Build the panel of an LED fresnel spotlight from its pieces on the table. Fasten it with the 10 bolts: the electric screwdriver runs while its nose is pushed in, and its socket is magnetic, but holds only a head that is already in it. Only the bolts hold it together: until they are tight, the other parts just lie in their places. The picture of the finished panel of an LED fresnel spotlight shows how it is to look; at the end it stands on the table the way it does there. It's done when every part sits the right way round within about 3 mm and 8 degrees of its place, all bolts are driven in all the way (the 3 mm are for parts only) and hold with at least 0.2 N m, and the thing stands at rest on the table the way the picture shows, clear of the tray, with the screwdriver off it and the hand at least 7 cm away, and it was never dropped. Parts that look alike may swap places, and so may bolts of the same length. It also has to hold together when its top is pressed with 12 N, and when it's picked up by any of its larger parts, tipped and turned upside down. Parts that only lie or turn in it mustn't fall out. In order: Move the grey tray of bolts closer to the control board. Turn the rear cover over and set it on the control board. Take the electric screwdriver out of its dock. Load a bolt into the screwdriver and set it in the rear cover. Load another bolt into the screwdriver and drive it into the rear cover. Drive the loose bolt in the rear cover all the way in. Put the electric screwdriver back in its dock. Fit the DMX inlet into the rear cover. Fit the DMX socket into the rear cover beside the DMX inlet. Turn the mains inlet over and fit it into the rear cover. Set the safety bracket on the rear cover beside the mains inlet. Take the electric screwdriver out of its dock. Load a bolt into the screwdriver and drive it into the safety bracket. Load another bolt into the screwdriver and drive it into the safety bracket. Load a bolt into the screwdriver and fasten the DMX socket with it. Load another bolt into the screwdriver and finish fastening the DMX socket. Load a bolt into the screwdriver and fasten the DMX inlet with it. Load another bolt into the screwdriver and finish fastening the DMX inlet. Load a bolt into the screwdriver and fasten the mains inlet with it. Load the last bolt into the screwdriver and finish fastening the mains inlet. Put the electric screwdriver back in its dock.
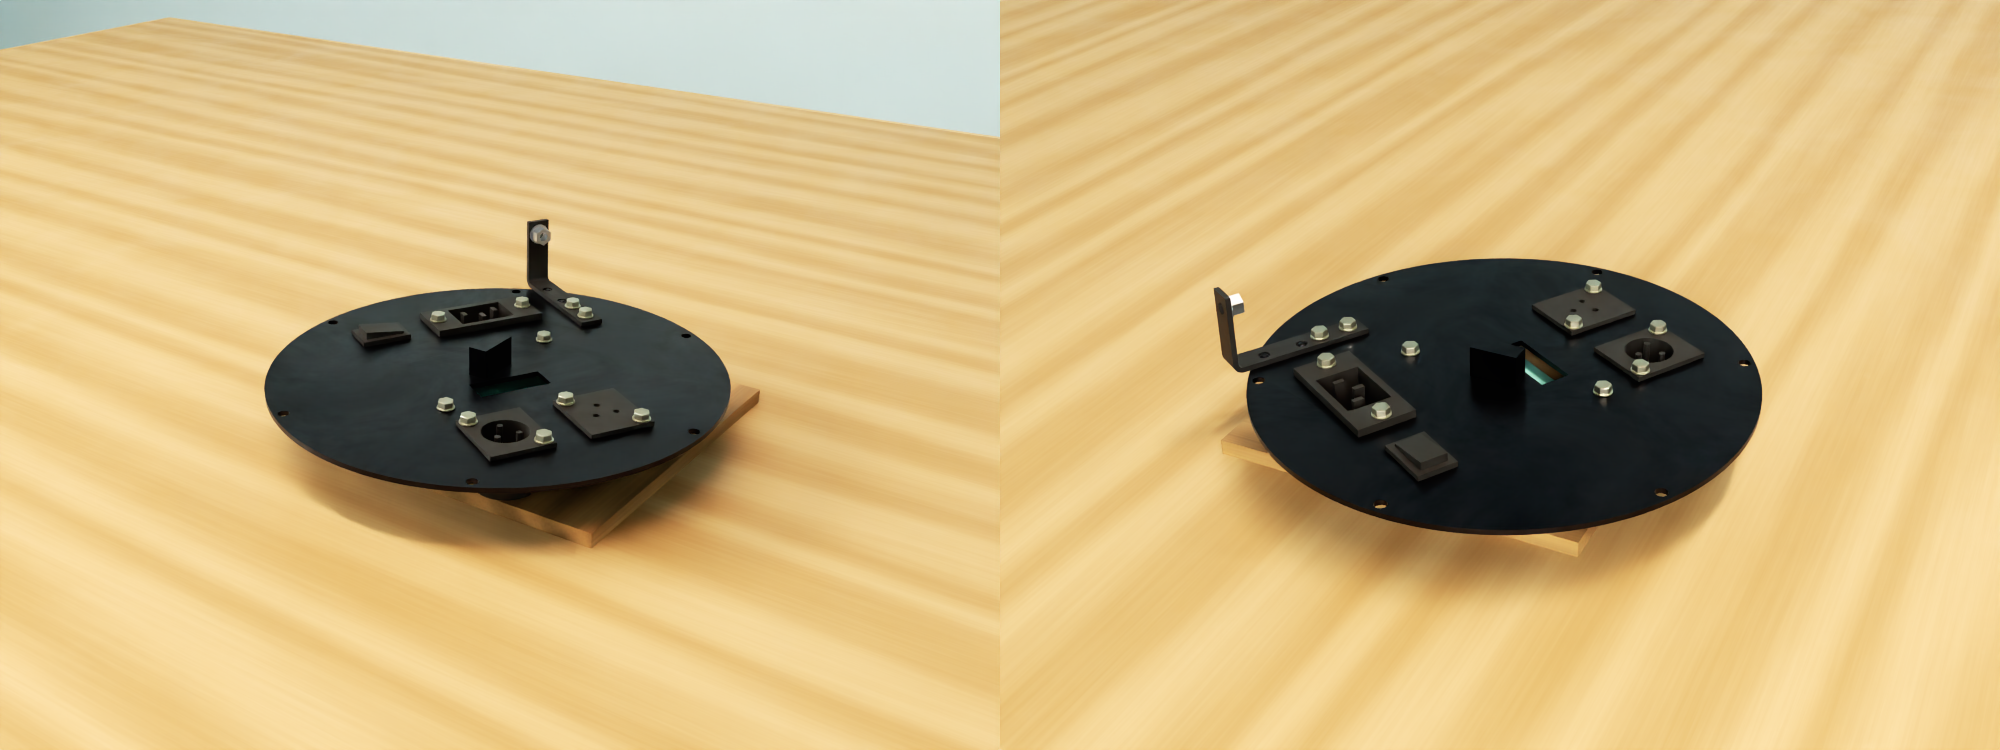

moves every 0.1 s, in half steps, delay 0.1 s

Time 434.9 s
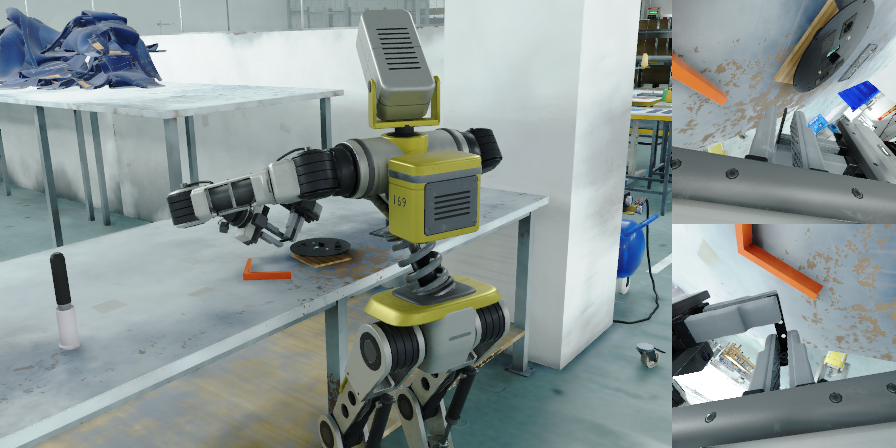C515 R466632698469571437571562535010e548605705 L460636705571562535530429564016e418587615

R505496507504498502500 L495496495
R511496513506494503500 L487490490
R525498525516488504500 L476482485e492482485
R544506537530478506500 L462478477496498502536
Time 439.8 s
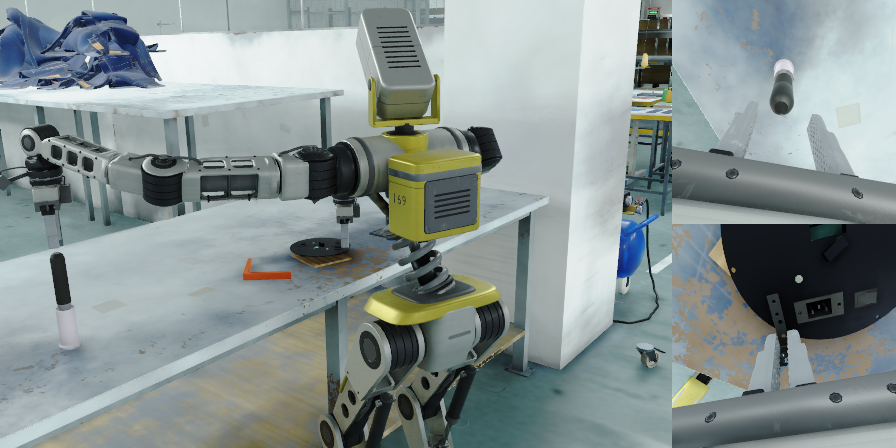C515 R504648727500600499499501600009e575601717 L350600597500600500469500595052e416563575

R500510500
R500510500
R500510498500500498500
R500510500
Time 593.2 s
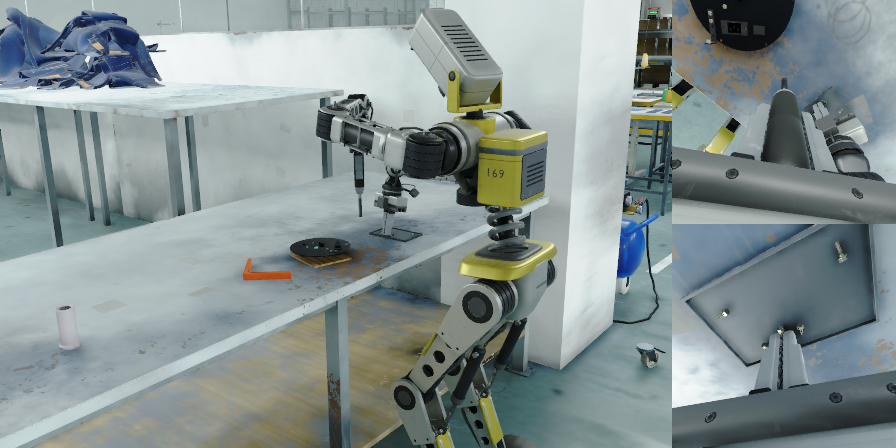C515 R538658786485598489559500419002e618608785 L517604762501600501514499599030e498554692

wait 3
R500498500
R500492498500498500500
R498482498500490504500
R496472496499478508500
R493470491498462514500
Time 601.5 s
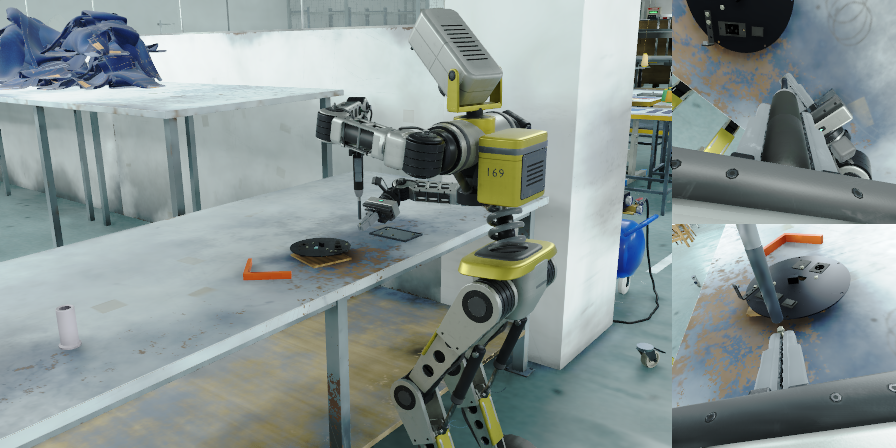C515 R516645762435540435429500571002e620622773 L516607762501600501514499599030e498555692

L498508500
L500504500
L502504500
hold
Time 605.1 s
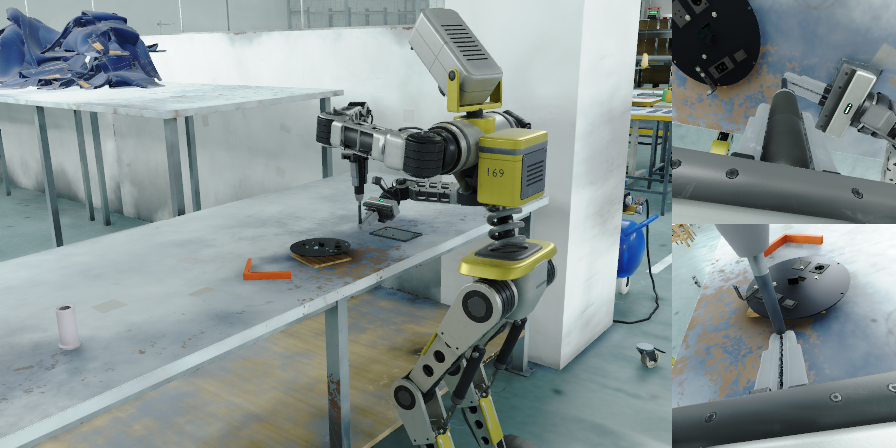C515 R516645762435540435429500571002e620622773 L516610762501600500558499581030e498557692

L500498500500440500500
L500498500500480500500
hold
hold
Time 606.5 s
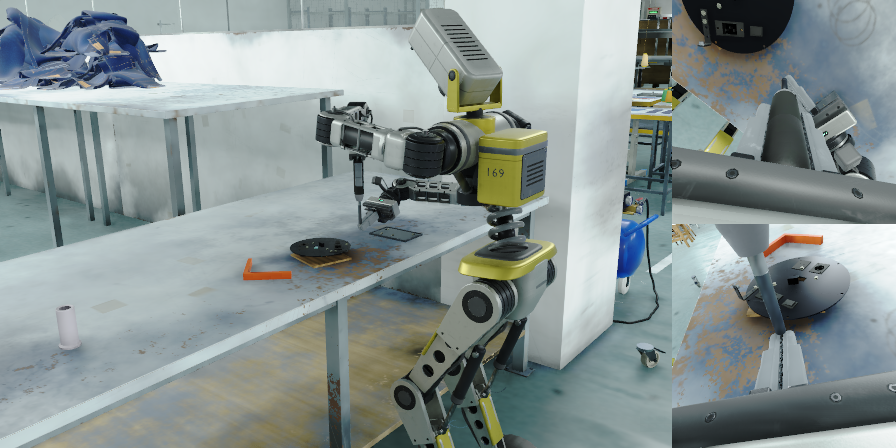C515 R516645762435540435429500571001e620622773 L517610762501600501514499599030e497557692

hold
hold
L498494498
L494486497
R498498498 L483476488
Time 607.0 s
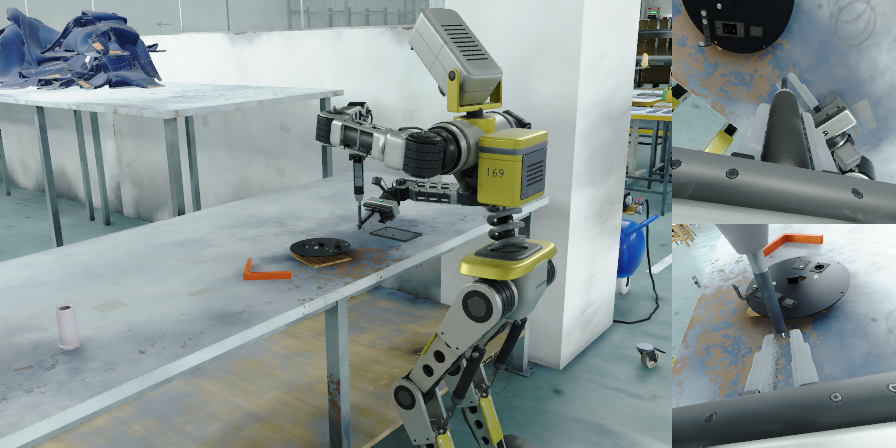C515 R516645762435540435429500571014e620622773 L516610762501600501514499599030e497557692

R496496496500498500486 L468472478
R485494488502496498500 L446472465
R472490479504496496500 L427474455
R456484463507492495500 L418484448
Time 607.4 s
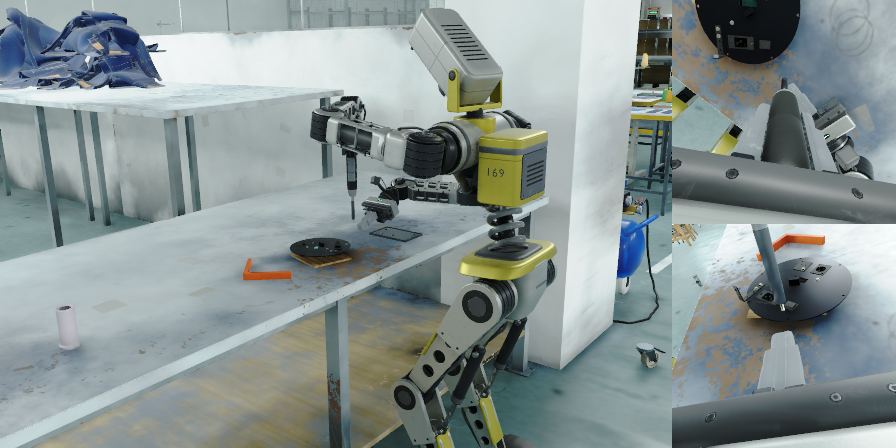C515 R514644761437541434428500569000e616622773 L507604756501600501514499599030e491554684

R442480449509488495500 L414496445
R432486442509488493500 L412508447
R429494439509486493500 L412518447
R427502437509486493500 L418528448
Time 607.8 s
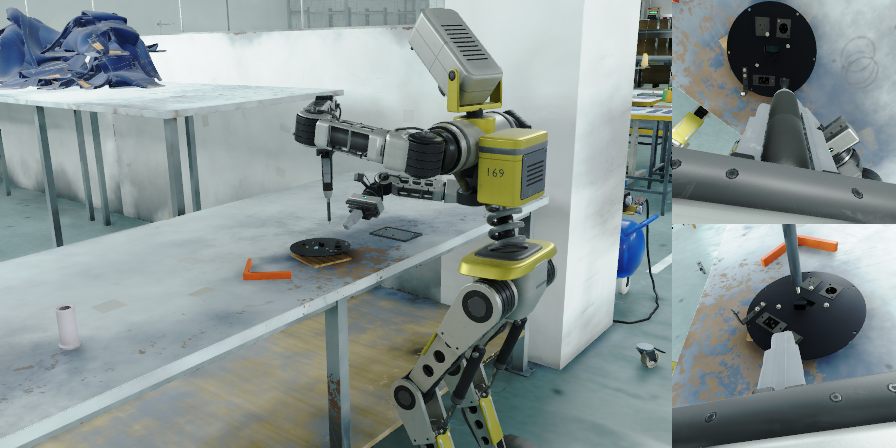C515 R503641751443547432423500564000e605620773 L490604746501600501514499599030e484554674

R425514437511486493500 L422538448
R432522442509486493500 L436542458
R442524449507488495500 L455538471
R456524461506490497500 L474526485
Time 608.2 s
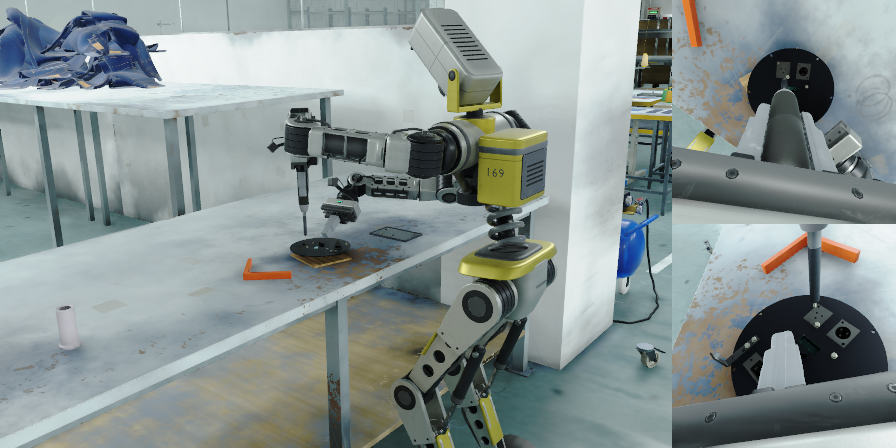C515 R487643737454554429416500555000e584615767 L474612735501600501514499599030e479559663

R469526470506494497500 L489514493
R482524484 L498504498
R491516495 L500500500
R498512500500500500500
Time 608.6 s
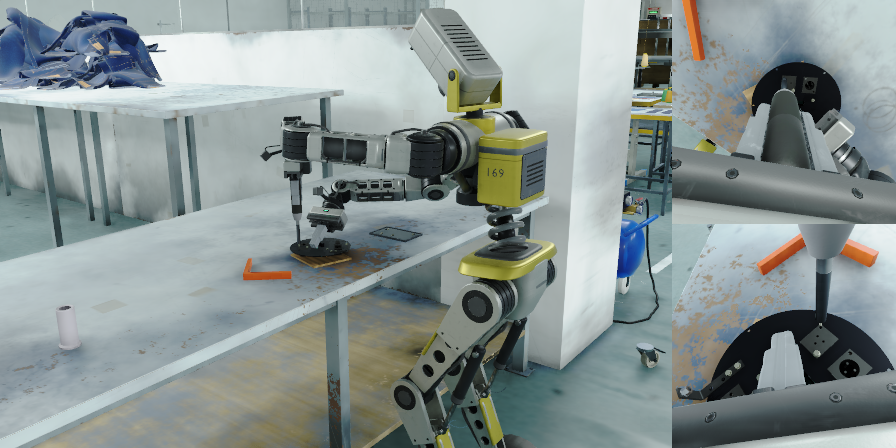C515 R480649731459558429413500550000e574611761 L470616733501600501514499599030e478561661

R500508500
hold
R502506502
hold
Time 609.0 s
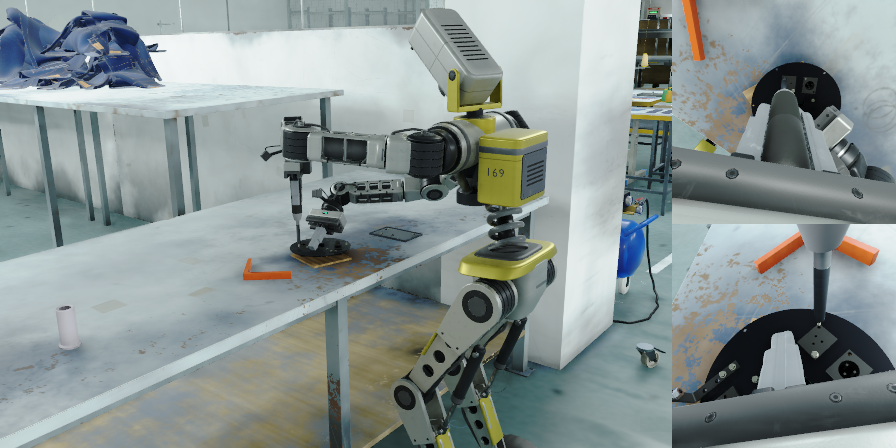C515 R479650731459557429413500550000e573611760 L470616733501600500514499599030e478561661

hold
hold
hold
hold
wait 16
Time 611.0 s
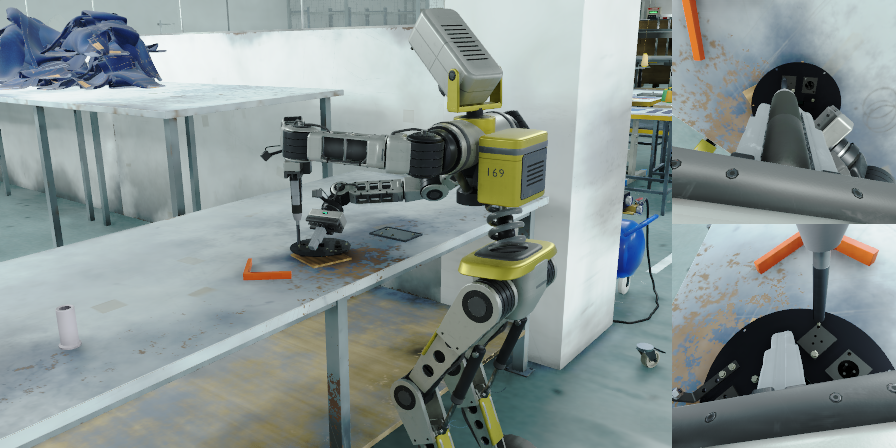C515 R479650731459557429413500550000e573611760 L470616733501600500514499599030e478561661

L500500500
L500502500
L498506498
L498508498
L498508500
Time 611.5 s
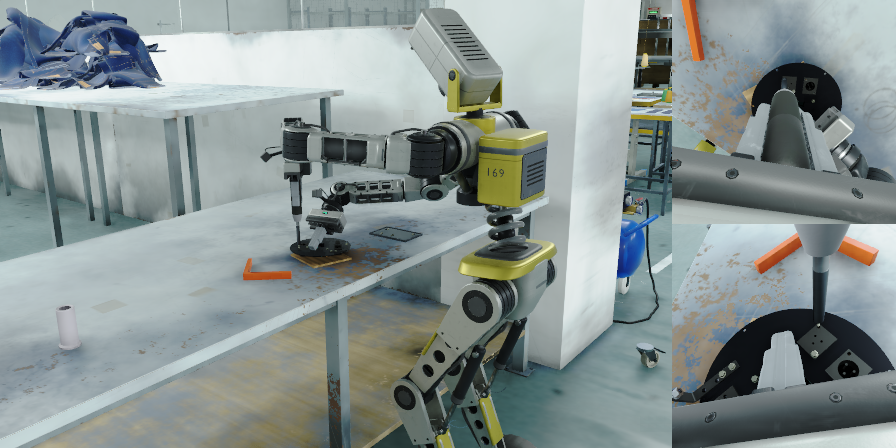C515 R479650731459557429413500550000e573611760 L470617733501600500514499599030e478561661

L498502504
hold
L500500498
L503500494
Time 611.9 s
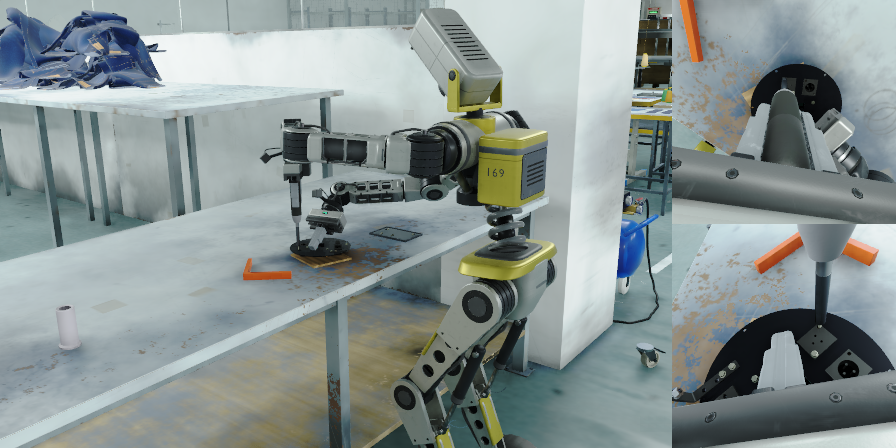C515 R479650731459557429413500550000e573611760 L470618733501600500514499599030e478562661

L504500498
L504500504
L497500506
L494500501
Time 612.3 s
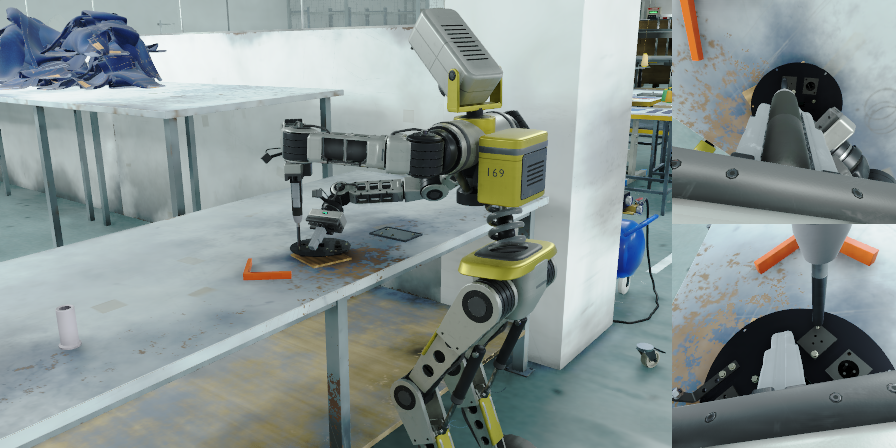C515 R479650731459557429413500550000e573611760 L470618733501600500514499599030e478562661

L498500496
L503500494
L504500500
L502500504
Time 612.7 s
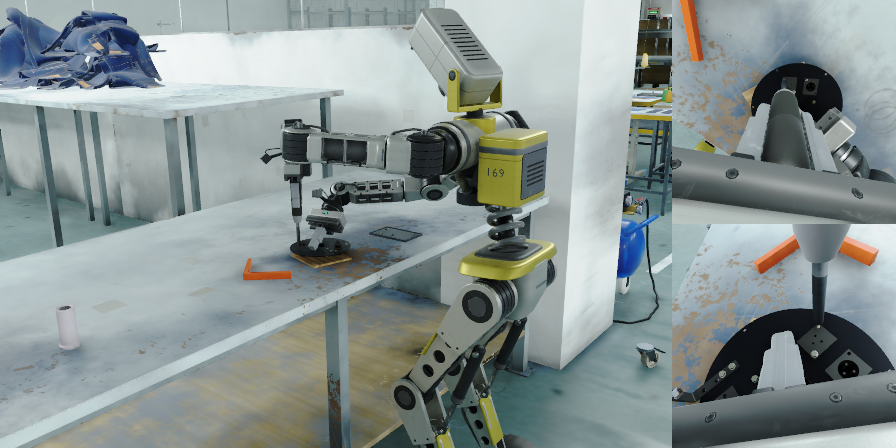C515 R479650731459557429413500550000e573611760 L470618733501600501514499599030e478562661

L498500504
L494500499
L500498496
L504498496
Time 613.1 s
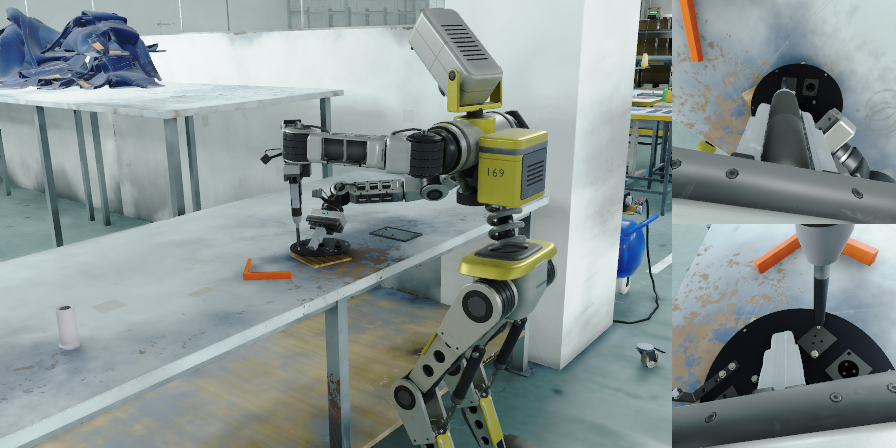C515 R479650731459557429413500550000e573611760 L470618733501600500514499599030e478562661

L502498502
L498500504
L496500500
L496500496
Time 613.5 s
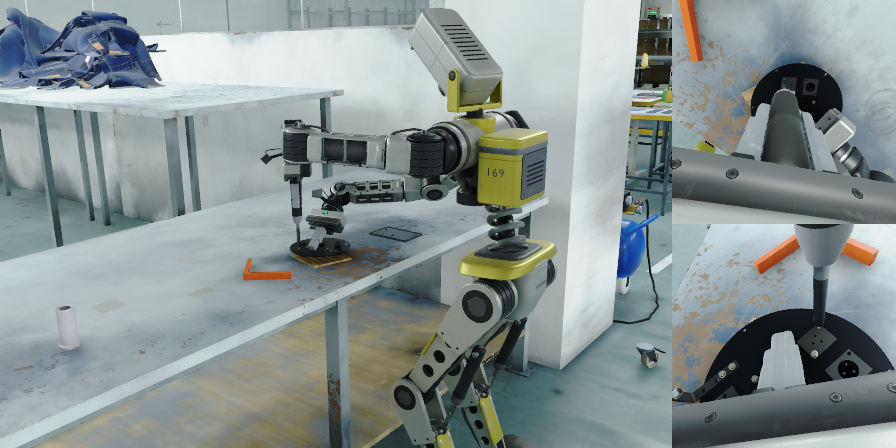C515 R479650731459557429413500550000e573611760 L470618733501600500514500599030e478562661

L498500498
L502500500
hold
hold
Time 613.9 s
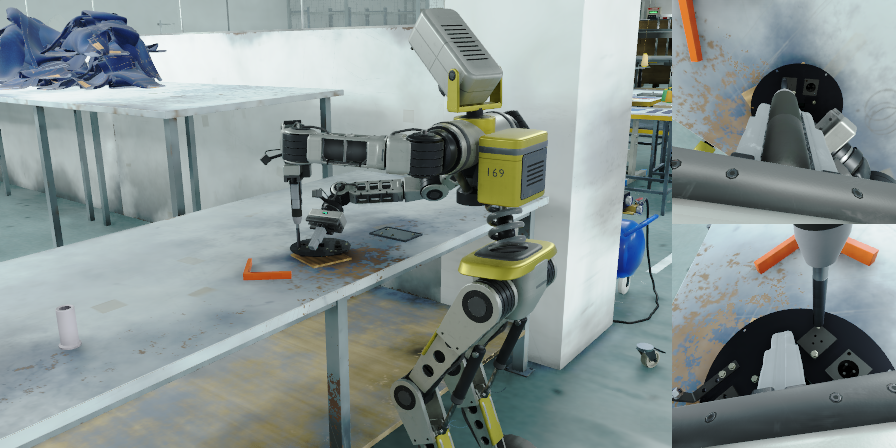C515 R479650731459557429413500550000e573611760 L470618733501600501514499599030e478562661

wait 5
L500500500
L500504500
L500506500
L500506500
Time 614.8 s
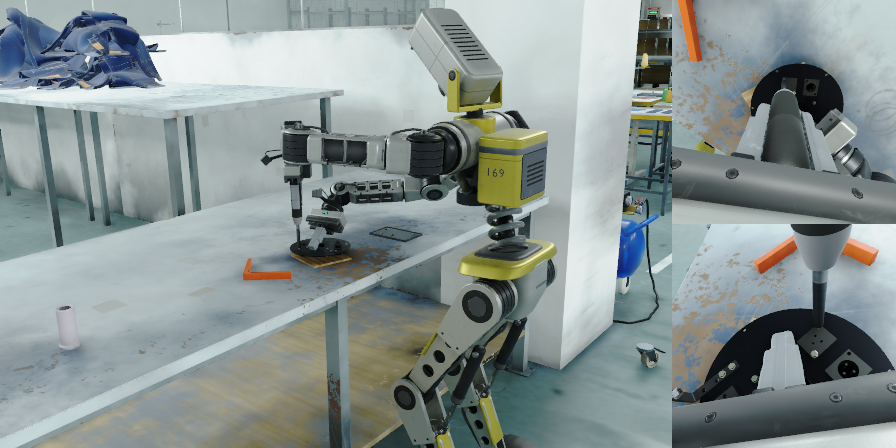C515 R479650731459557429413500550000e573611760 L470619733501600501514499599030e478563661

L502508500
L500510500
L500512500
hold
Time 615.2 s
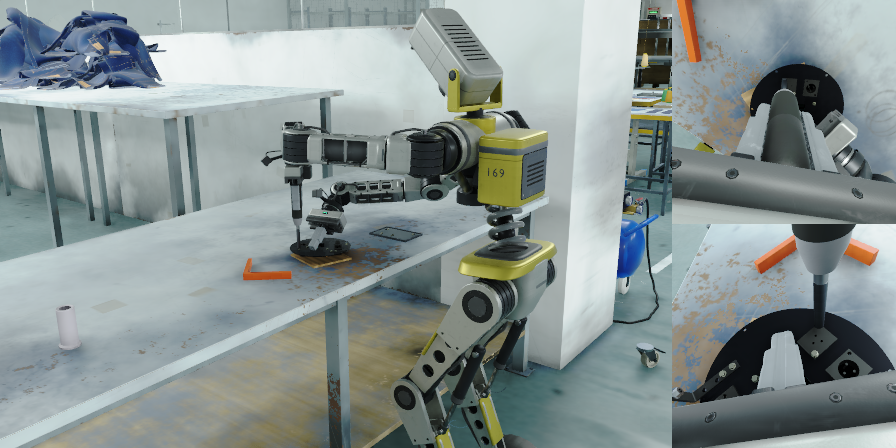C515 R479650731459557429413500550000e573611760 L470620733501600501514499599030e478563661

L500510500
hold
hold
hold
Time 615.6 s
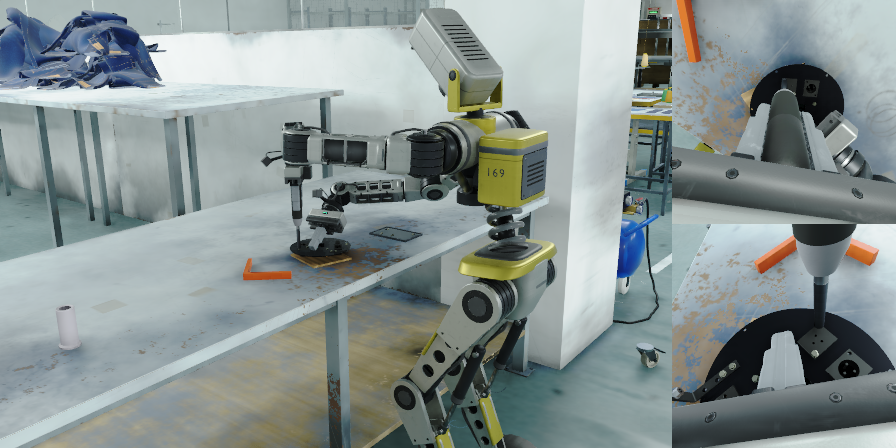C515 R479650731459557429413500550000e573611760 L470620733501600500514499599030e478563661

hold
L500510500
hold
hold
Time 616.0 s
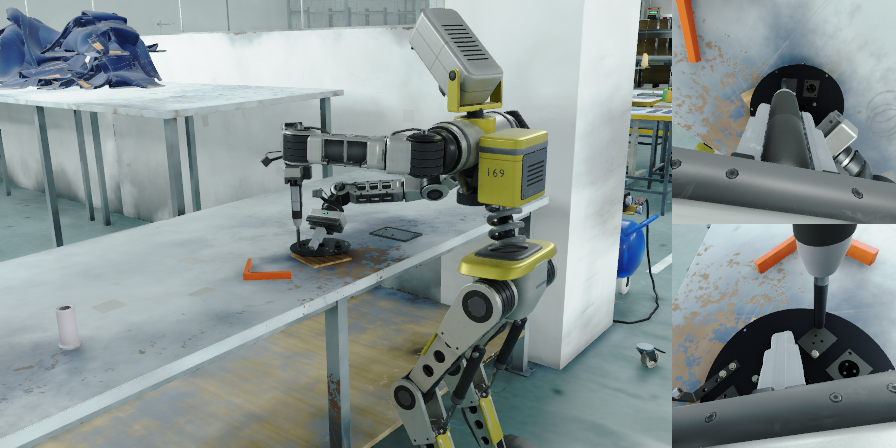C515 R479650731459557429413500550000e573611760 L470620733501600500514499599030e478563661

hold
hold
L498510498
hold
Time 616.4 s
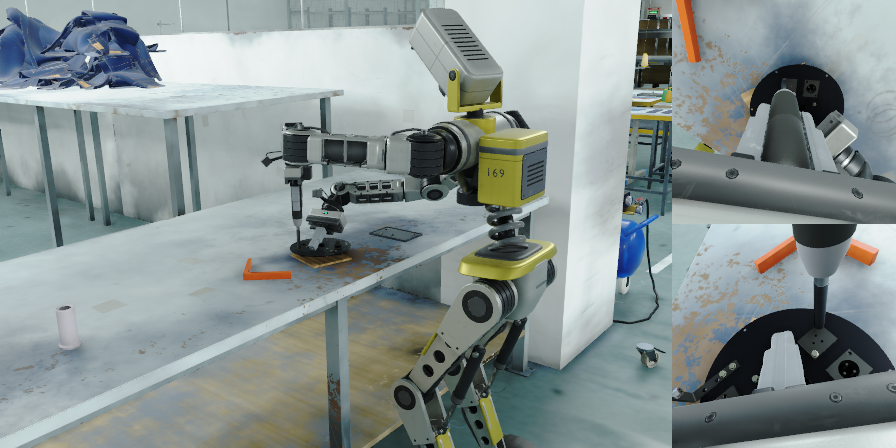C515 R479650731459557429413500550000e573611760 L470620733501600500514499599030e478563661

hold
L500510500
hold
hold
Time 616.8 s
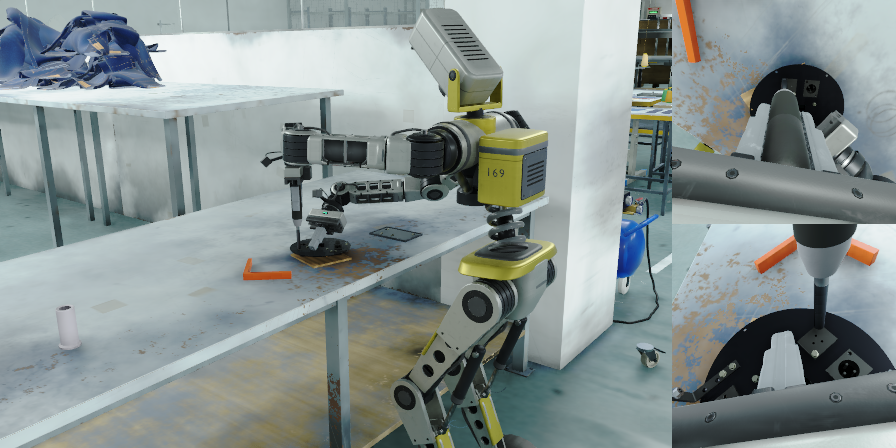C515 R479650731459557429413500550000e573611760 L470620733501600501514499599030e478563661

hold
hold
hold
L498510500
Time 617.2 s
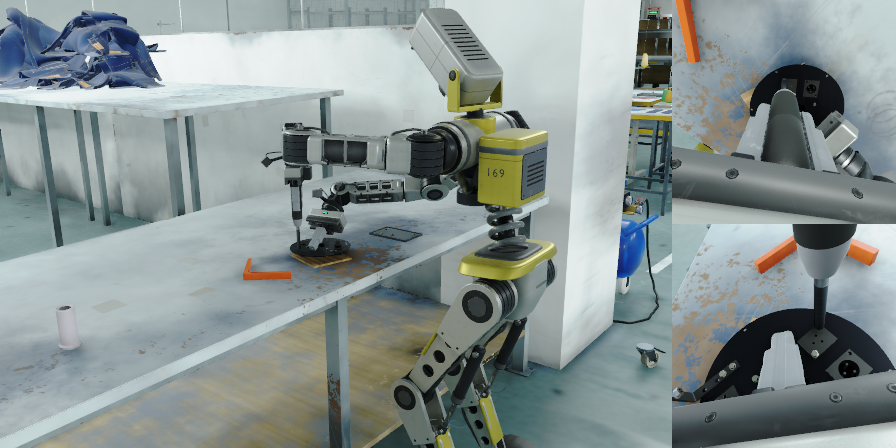C515 R479650731459557429413500550000e573611760 L470620733501600501514499599030e478563661

hold
hold
L500510500
hold
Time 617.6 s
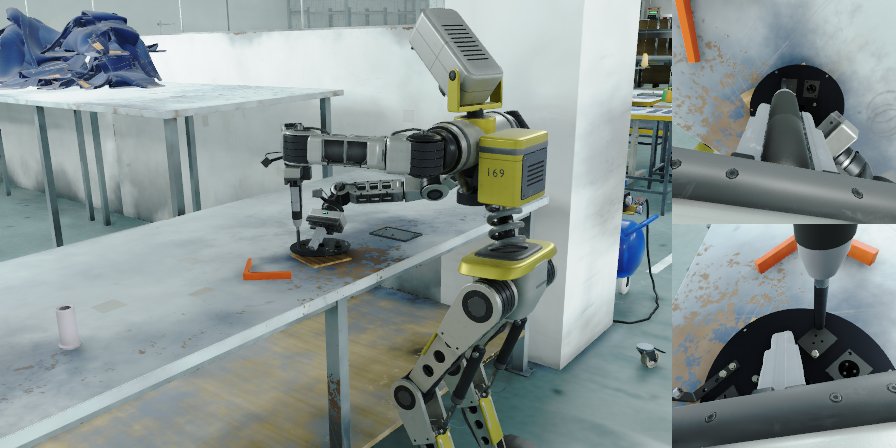C515 R479650731459557429413500550000e573611760 L470620733501600500514499599030e478563661

hold
L498510500
hold
L500510500
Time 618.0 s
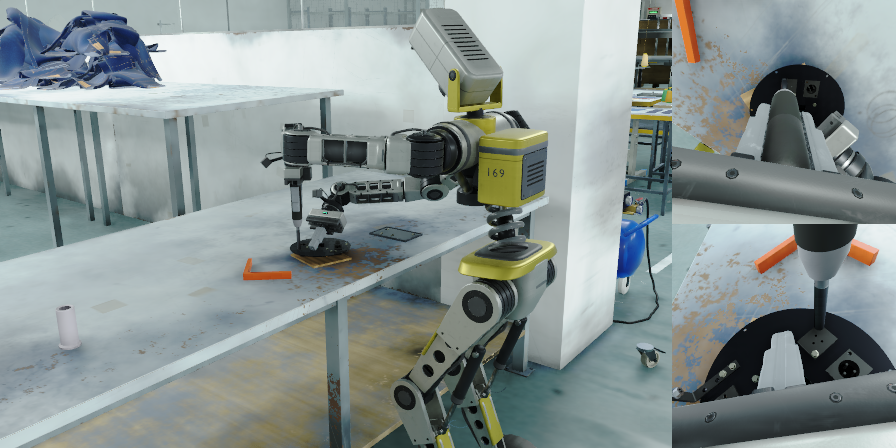C515 R479650731459557429413500550000e573611760 L470621733501600500514499599030e478564661

hold
hold
hold
hold
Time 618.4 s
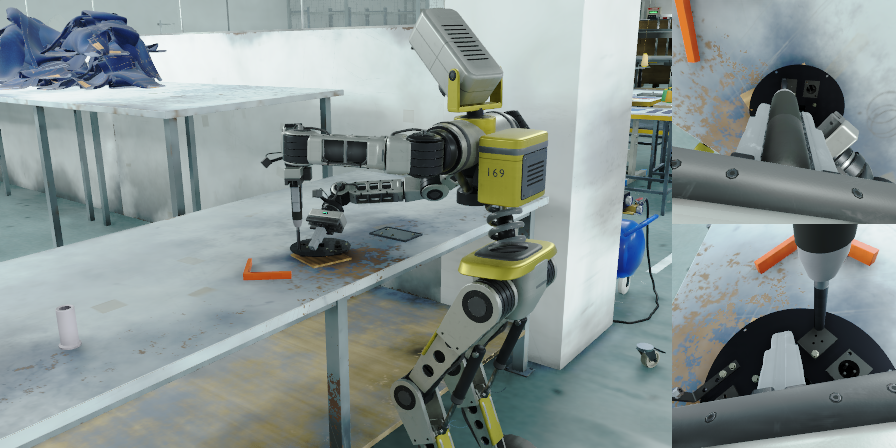C515 R479650731459557429413500550000e573611760 L470621733501600500513500599030e478564661

L500510500
hold
hold
hold
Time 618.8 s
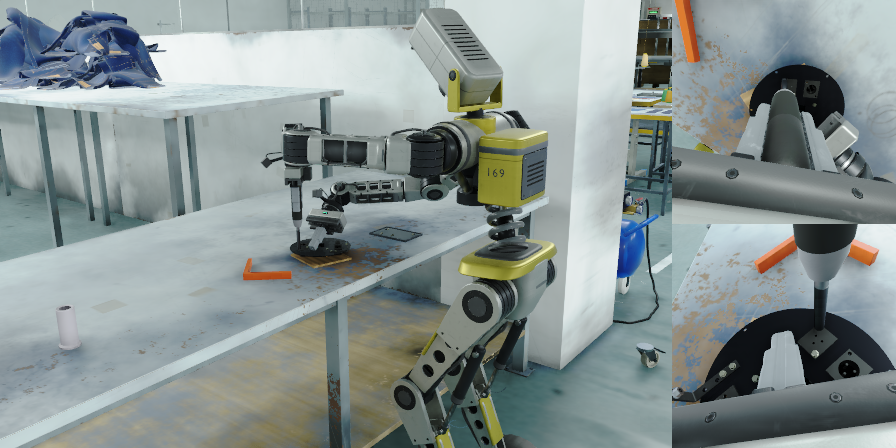C515 R479650731459557429413500550000e573611760 L470621733501600500514500599030e478564661

hold
hold
hold
hold
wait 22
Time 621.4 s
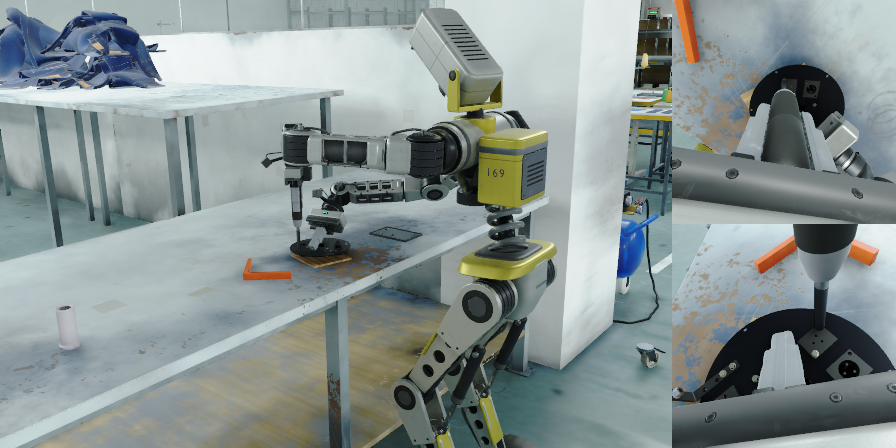C515 R479650731459557429413500550000e573611760 L470621733501600500514500599030e478564661

hold
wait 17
L500506500
L498502500
L500496500
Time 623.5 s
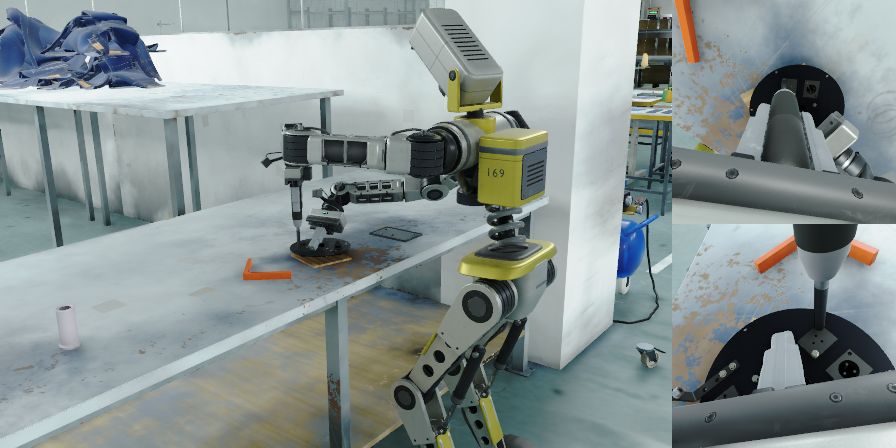C515 R479650731459557429413500550000e573611760 L470620733501600500514500599030e478563661

L500490500
L500484500
L500476500
L500480500
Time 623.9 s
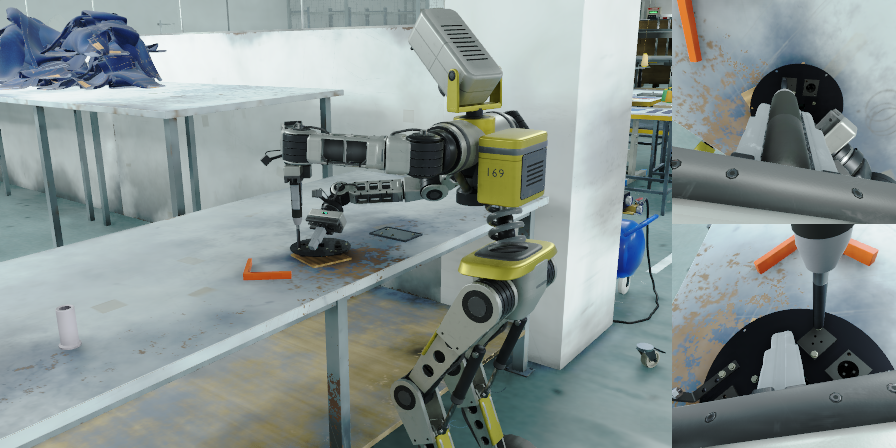C515 R479650731459557429413500550000e573611760 L470618733501600500514499599030e478563661

R502504500 L500488502
R502498502
R505490505502500498514
R515474512506500497510 L500496498
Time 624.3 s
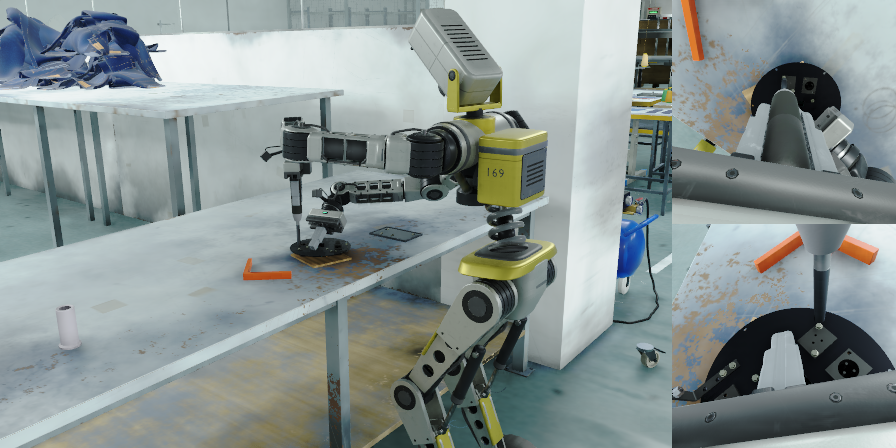C515 R479650731459558429413500550000e573611760 L470616733501600500514499599030e478561661

R528466517511500493500 L500494498
R547460530516500488500 L500486500
R564458540522500484500e544490552 L502480502
R579464550526500483500 L507470509
